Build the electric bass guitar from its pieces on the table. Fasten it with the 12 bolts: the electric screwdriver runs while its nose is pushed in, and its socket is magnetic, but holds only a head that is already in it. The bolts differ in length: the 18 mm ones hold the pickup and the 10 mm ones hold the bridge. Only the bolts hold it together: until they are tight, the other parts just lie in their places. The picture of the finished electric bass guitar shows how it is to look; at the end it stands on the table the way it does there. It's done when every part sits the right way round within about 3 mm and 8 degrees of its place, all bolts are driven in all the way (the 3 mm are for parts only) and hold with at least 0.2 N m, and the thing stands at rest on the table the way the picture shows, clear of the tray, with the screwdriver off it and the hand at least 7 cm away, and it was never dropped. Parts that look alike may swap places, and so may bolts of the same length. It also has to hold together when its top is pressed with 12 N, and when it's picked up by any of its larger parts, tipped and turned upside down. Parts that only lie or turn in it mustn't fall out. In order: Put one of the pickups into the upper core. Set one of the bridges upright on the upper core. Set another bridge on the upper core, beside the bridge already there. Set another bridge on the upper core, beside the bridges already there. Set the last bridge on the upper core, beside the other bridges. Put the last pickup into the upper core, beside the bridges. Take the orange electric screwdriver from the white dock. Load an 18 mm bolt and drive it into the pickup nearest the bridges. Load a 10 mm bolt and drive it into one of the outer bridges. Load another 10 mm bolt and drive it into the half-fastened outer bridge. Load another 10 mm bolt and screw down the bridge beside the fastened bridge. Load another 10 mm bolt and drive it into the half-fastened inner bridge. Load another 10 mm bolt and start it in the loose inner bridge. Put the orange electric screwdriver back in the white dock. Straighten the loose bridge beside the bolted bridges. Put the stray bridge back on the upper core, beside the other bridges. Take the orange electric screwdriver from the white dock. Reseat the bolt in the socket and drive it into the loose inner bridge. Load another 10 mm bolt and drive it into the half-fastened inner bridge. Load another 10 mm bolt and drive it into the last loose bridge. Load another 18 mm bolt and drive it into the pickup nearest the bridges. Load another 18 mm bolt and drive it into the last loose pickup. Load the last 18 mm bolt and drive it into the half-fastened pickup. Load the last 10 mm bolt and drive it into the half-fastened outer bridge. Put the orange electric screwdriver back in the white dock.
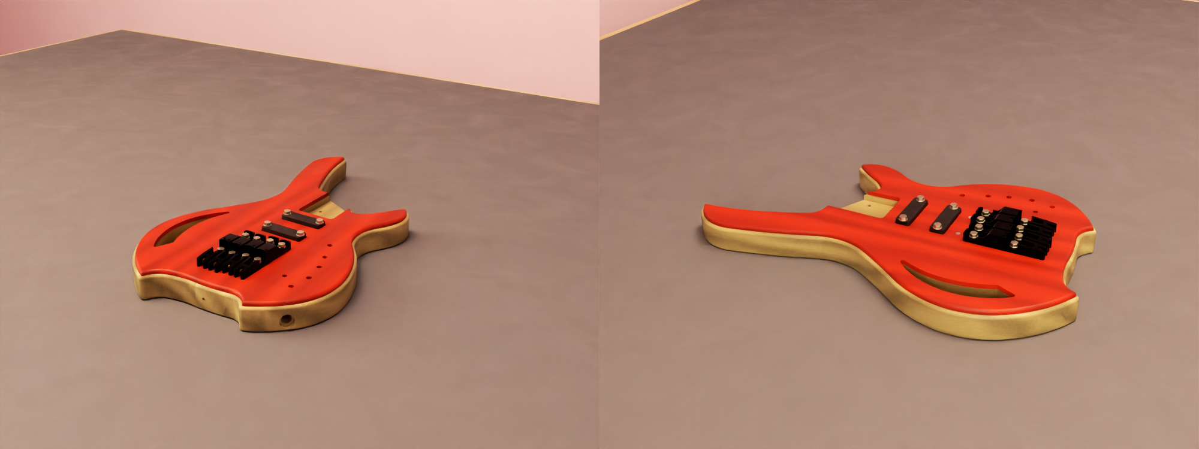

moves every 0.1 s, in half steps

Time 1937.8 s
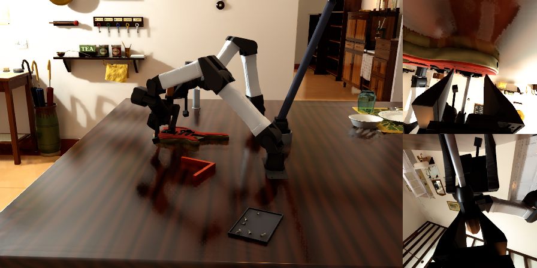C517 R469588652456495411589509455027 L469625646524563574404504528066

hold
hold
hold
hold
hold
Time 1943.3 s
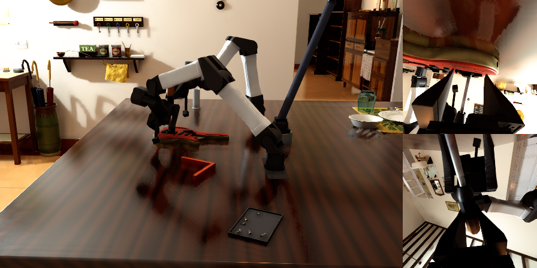C517 R470588652457495410590510457027 L469625645524563574404504528066

R524420480497482557500
R526420479 L479572439457502516500
R528418478498480559500
R530418477497480561500 L477574438
R532418478498480562500 L477574438456502518500
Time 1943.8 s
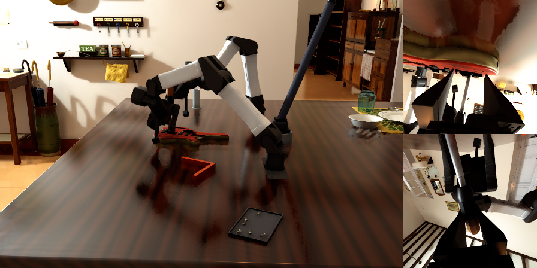C517 R470588652457495410589510456027 L469625645524563574404504528066

R533416477499478565500
R536416476 L476574440
R537414475499476568500 L474574439
R538414473 L473576437457502519500
R541412472498474569500 L474576439
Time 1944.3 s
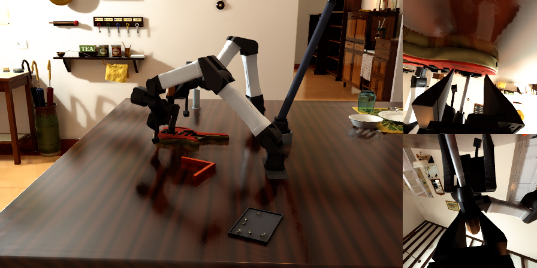C517 R470588652456495410589512456027 L468625645524563574404503528066

R541412472500472570500 L473576440456502521500
R542410471500472570500
R542410471499472572500 L472576439
R545410470500472573500 L470576438
R545408470500470573500 L467576438455502523500
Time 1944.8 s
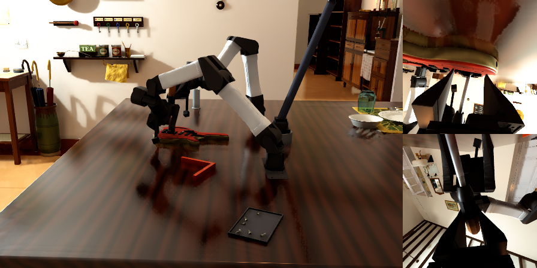C517 R471588651456494410589514456027 L468625645524563574404503528066

R546408469499470575500
R549406468501468576500 L467578438
R550406466500468578500 L467578438457502524500
R552404468501468579500 L467578438
R553404466 L466578440
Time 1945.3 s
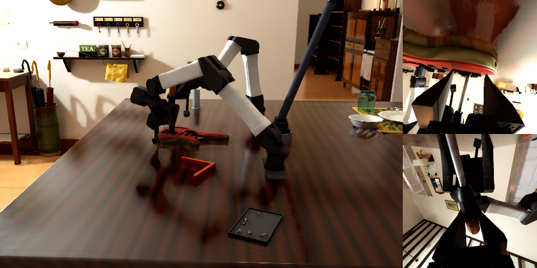C517 R472587651456494410588515455027 L468625645523563574404503528066

R553404466501466579500 L466578440
hold
hold
hold
hold
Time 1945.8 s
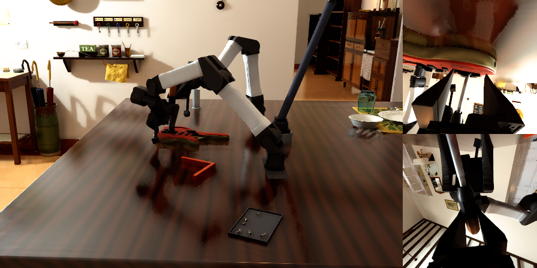C517 R472587651455494411588516455027 L468625645523563574404503527066

hold
R550406466
hold
hold
hold
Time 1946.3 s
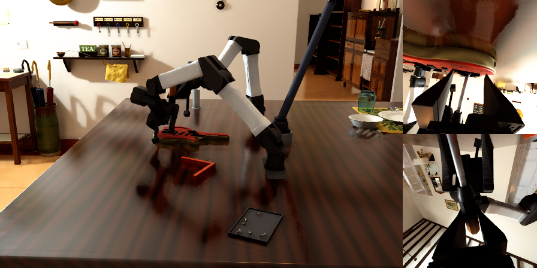C517 R472587651455494411588516455028 L468625645523563574404503527066

hold
hold
hold
hold
hold
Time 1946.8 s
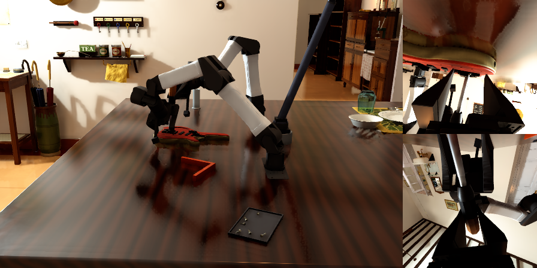C517 R472587651455495411588517455028 L468625645523563575404503527066

hold
hold
hold
L467578438454504524500
hold
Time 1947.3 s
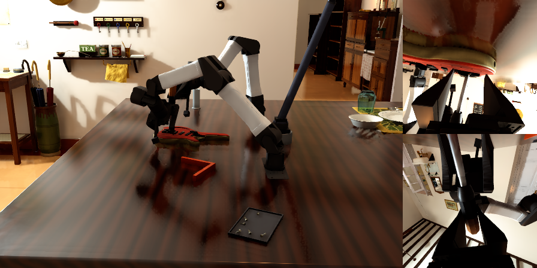C517 R472587651455495411588517455028 L468625646523562575404503527066

hold
hold
hold
hold
hold
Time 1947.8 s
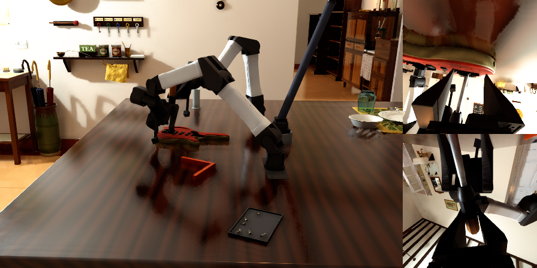C517 R472587651455495411588517455028 L468625646523563575404503527066

hold
hold
hold
hold
hold
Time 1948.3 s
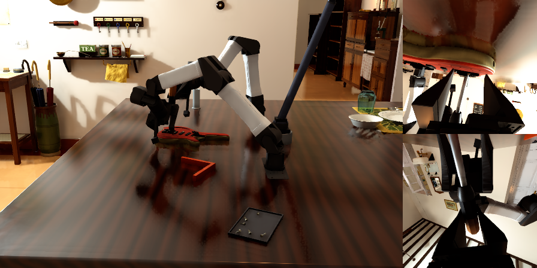C517 R472587651456495411588517455028 L468625646523563574404503527066

hold
hold
hold
hold
hold
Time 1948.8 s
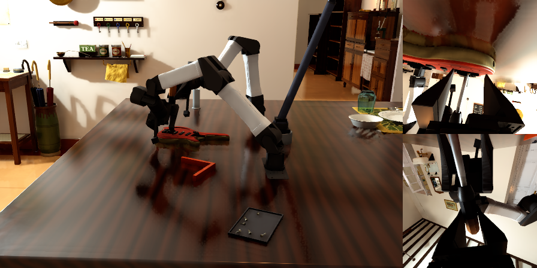C517 R472587651456495411588517455028 L468625646523563574404503527066

hold
hold
hold
hold
hold
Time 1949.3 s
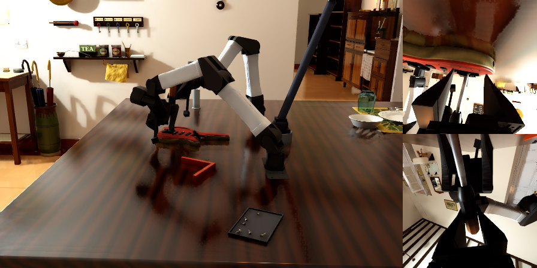C517 R472587651456495411588518455028 L468625646523563574404503527066

hold
hold
hold
hold
hold
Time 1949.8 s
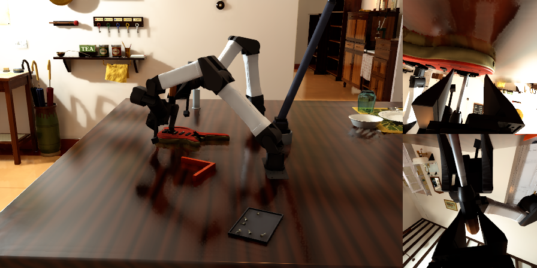C517 R472587651456495411588518456028 L468625646523563574404503527066

hold
hold
hold
hold
hold
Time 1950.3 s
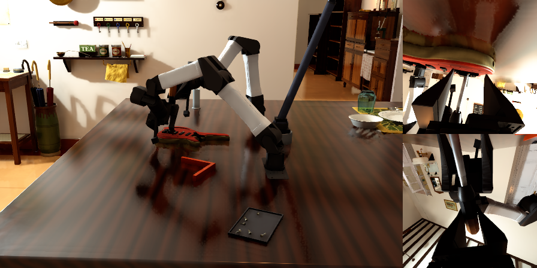C517 R472587651456495410588518456028 L468625646523563574404503527066

hold
hold
hold
hold
hold
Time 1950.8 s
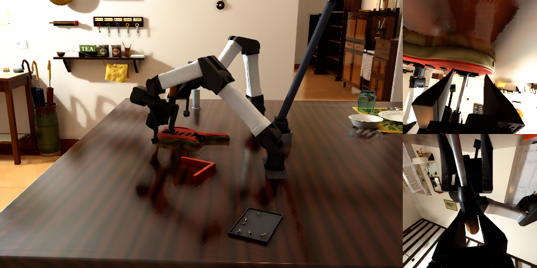C517 R472587651456495410588518456028 L467625646523563574404503527066

hold
hold
hold
hold
hold
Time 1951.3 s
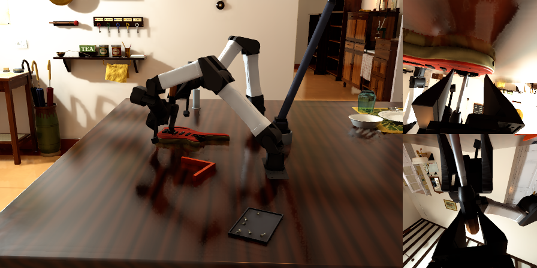C517 R472587651456495410588518456028 L467625646523563574404503527066

hold
hold
hold
hold
hold
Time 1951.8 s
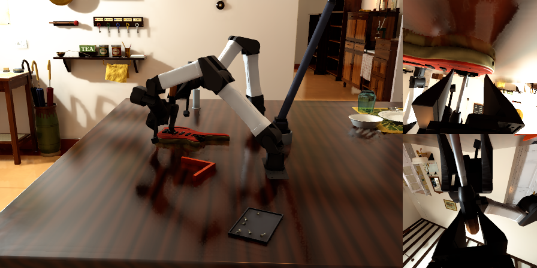C517 R472587651456495410588518456028 L467625646523563574404502527066

L471578436
hold
hold
hold
hold
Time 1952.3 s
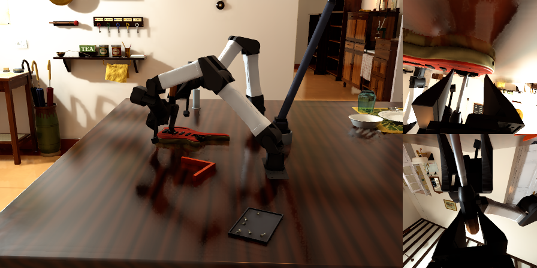C517 R472587651456495410588518456028 L467625646523563574404502527066

hold
hold
hold
hold
hold
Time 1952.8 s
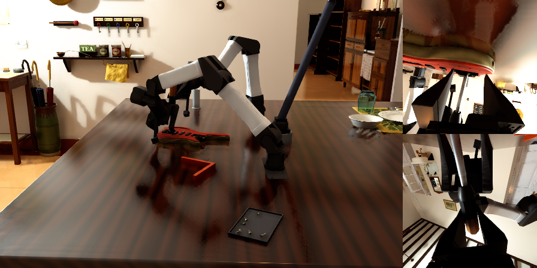C517 R472587651456495410588518456028 L467625646523563574404502527066

hold
hold
hold
hold
hold
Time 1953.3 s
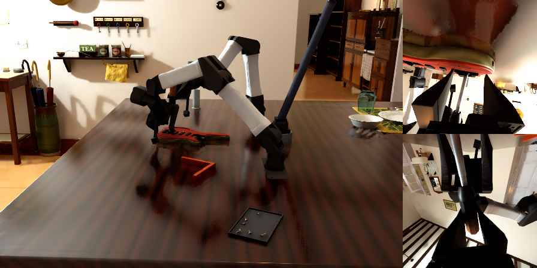C517 R472587651456495410588518456028 L467625646523563574404502527066

hold
hold
hold
hold
hold
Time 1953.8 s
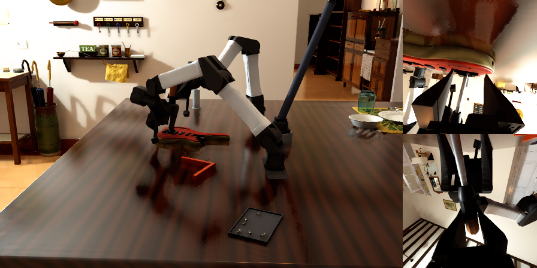C517 R472587651456495410588519456028 L467625646523563574404502527066

hold
hold
hold
hold
hold
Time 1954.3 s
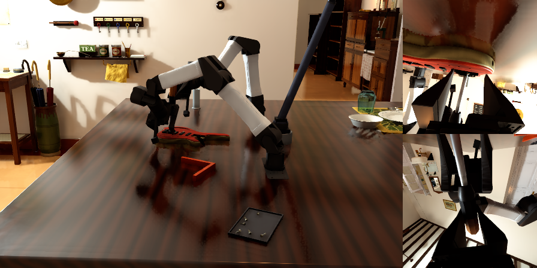C517 R472587651456495410588519456028 L467625646523563574404502527066

hold
hold
hold
hold
hold
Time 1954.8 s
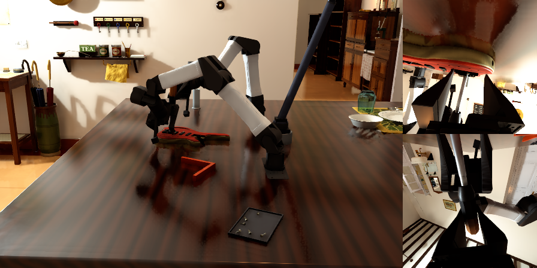C517 R472587651457495410588519456028 L467625646523563574404502527066

hold
hold
hold
hold
hold
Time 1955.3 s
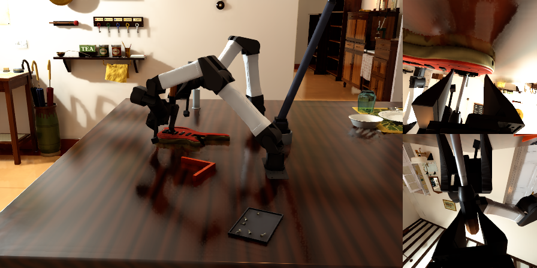C517 R472587651457495410588519457028 L467625646523563574404502527066

hold
hold
hold
hold
hold
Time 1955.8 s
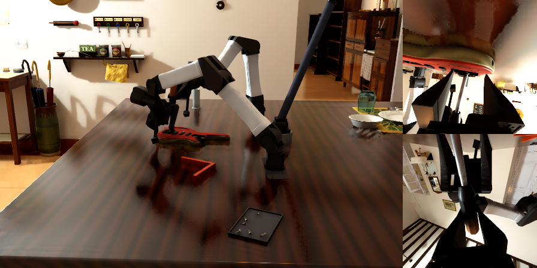C517 R472587651457495410588519457028 L467625646523563574404502527066

hold
hold
hold
hold
hold
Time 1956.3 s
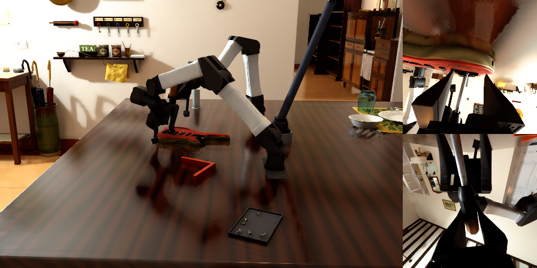C517 R472587651457495410588519457028 L467625646523563574404502527066

hold
hold
hold
hold
hold
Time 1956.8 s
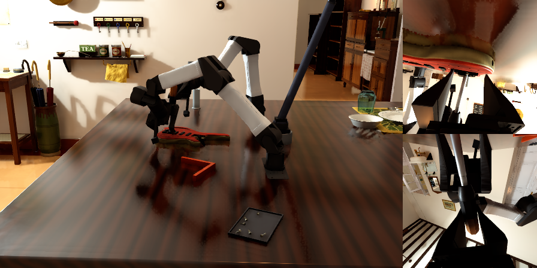C517 R473587651457495410588519457028 L467625646523563574404502527066

hold
hold
hold
hold
hold
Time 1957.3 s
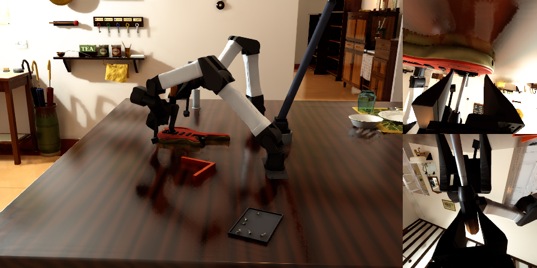C517 R473587651457495410588519457028 L468625646523563574404502527066

hold
hold
hold
hold
hold
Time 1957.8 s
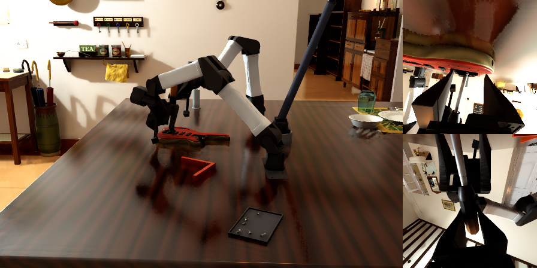C517 R473587651458495409588520458028 L468625646523563574404502527066

hold
hold
hold
hold
hold
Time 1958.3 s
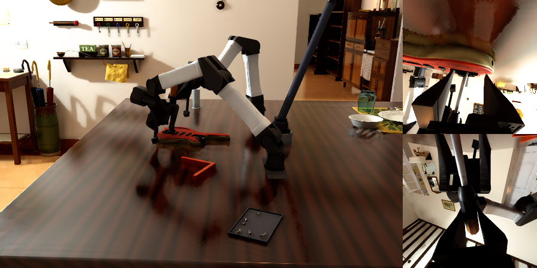C517 R473587650458495409588520458028 L468625646523563574404503527066

hold
R542406471
R541410472493470563500
R538418473495468557500 L471576436455504523500
R534424475494470551500 L474574439456504521500
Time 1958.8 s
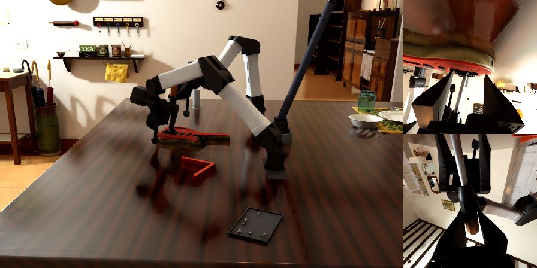C517 R473588651458495409589519458028 L468625646523563574404503527066

R530428477493470546500 L479572439457504519500
R525434478494474540500 L481570440
R520438482493476534500 L484568443457504516500
R516444484492480529500 L485566444458504515500
R509450487493482524500 L488566443459504513500
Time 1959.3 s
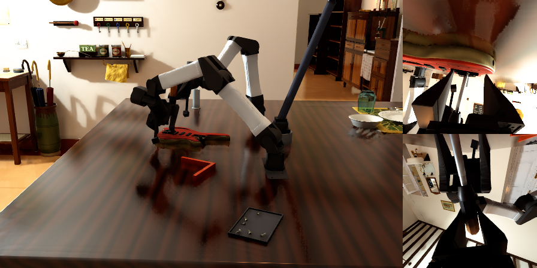C517 R472588651460495409590517459028 L468625646523563574404502528066

R504454491491486520500 L494564442460504511500
R498460492491488516500 L497562444462504510500
R495466494492492512500 L498560447
R491470496493496507500 L499558448463504508500
R486476500492500504500 L501556450464504507500
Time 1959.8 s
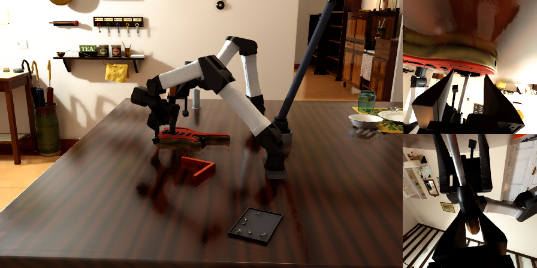C517 R471588651462496408592512462027 L469625646524563574404503528066

R482482502493504500500 L503554451
R478486504493506495500 L504552452465504505500
R478492504495508494500 L506550453466502503500
R478496504496508492500 L507548454467502502500
R481500504496508492500 L509546455468502500500
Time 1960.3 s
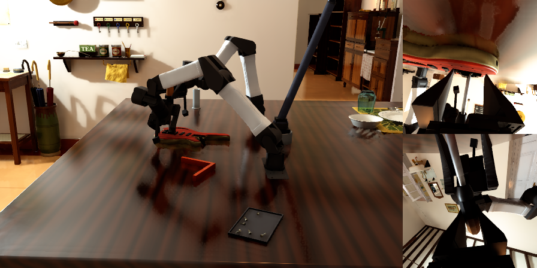C517 R469588652459496409591504459027 L469624646525563574404503529066

R482502505497506493500 L509544455
R484502506498506496500 L511544456
R489502505498504499500
hold
R494500501
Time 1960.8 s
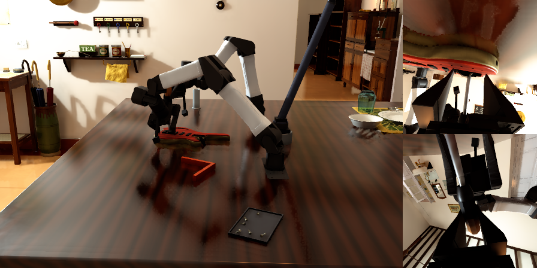C517 R467589653457497410590500457027 L470624646525563573404504529065

hold
hold
hold
hold
hold
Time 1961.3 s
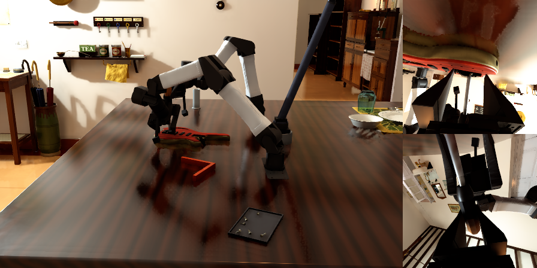C517 R467589653457496410590500457027 L470624646525563573404503529065

hold
hold
hold
hold
hold
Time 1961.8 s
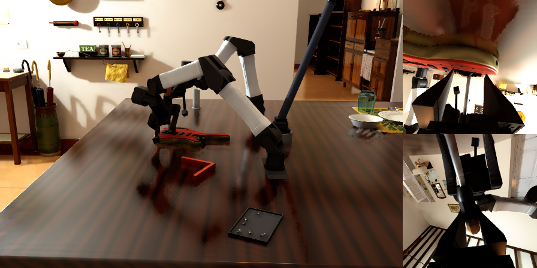C517 R467589653457496410590500457027 L470624646525563573404503529065

hold
hold
hold
hold
hold
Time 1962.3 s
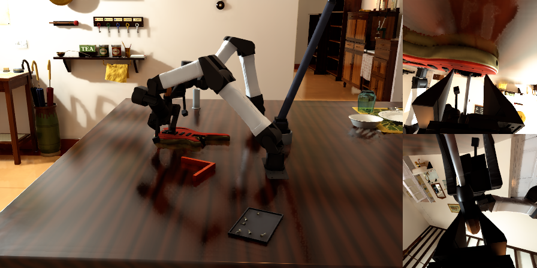C517 R467589653457496410590500457027 L470624646525563573404503529065

hold
hold
hold
hold
hold
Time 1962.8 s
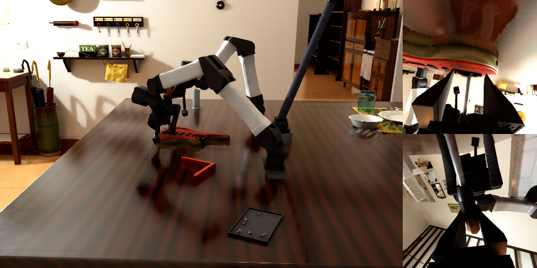C517 R467589653457496410590500457027 L470624646525564573404503529065

hold
hold
hold
hold
hold
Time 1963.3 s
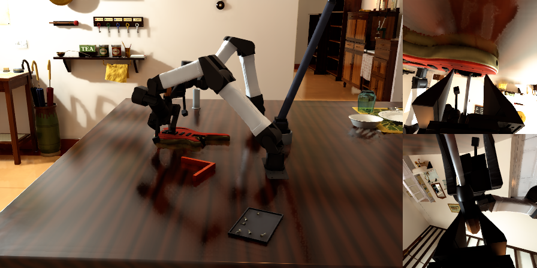C517 R467588653457496410590500457027 L470624646525564573404503529065

hold
hold
hold
hold
hold
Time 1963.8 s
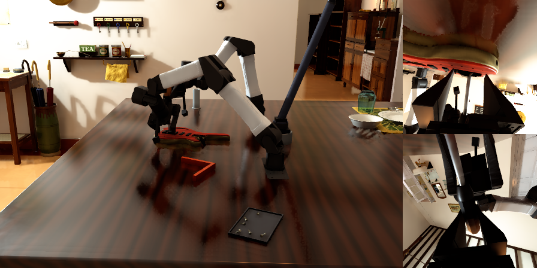C517 R466588653457496410590500457026 L470624646525564573404503529065

hold
hold
hold
hold
hold
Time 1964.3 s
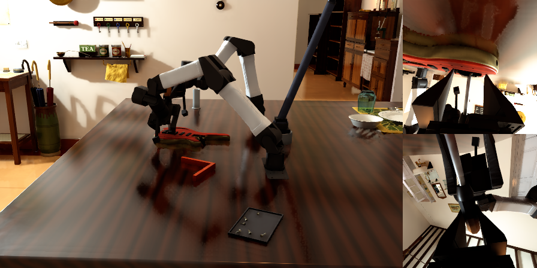C517 R466588653457496410590499457027 L470624646524564573404503529065

hold
hold
hold
hold
hold
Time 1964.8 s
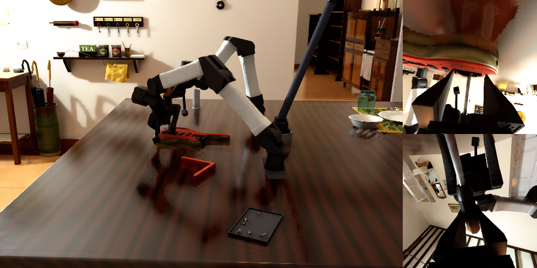C517 R466588653457496410590500457026 L470624646524564573404503529065

hold
hold
hold
hold
hold
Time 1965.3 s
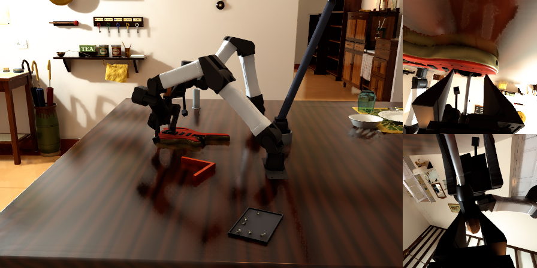C517 R466588653457496410590499457027 L470624646524564573404503529065

hold
hold
hold
hold
hold
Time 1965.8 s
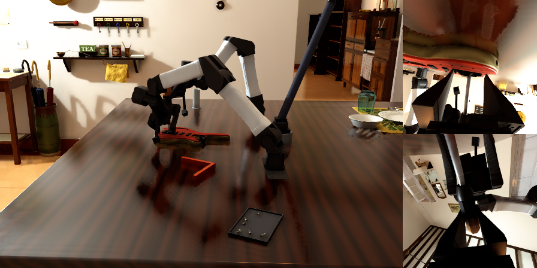C517 R466588653457496410590499457027 L470624646524564573404503529065

hold
hold
hold
hold
hold
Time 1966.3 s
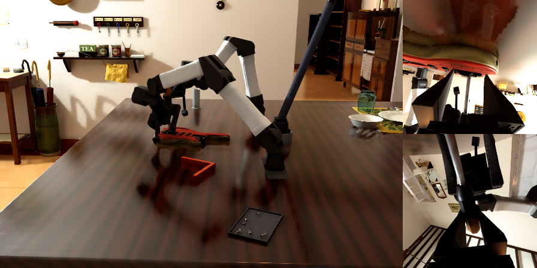C517 R466588653457496410590499457027 L470624646524564573404503529065

hold
hold
hold
hold
hold
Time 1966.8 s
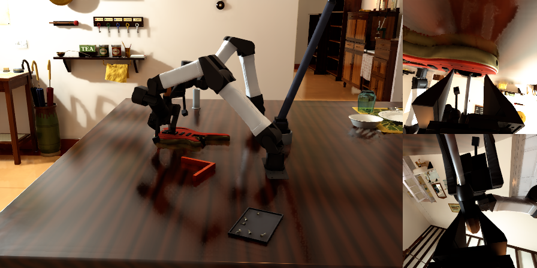C517 R466588653457496410590499457027 L470624646524564573404503529065

hold
hold
hold
hold
hold
